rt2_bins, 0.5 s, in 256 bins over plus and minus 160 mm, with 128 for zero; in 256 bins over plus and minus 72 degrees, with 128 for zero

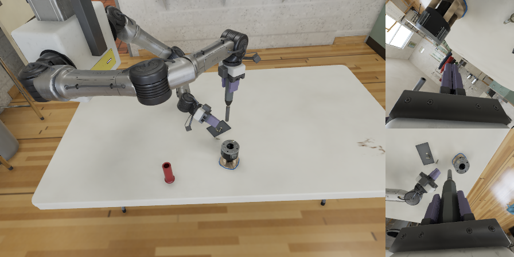R 605 27 397, -2 -1 -100, 69 -73 0, 32. L 546 64 150, 88 -26 -40, 5 89 -46, 0. Base. Camera 669 -725 940, -20 67 -72, 97 23 -6

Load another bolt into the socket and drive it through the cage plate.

0 136 118 128 128 128 128 228 131 133 112 87 171 153 238 128 128 128
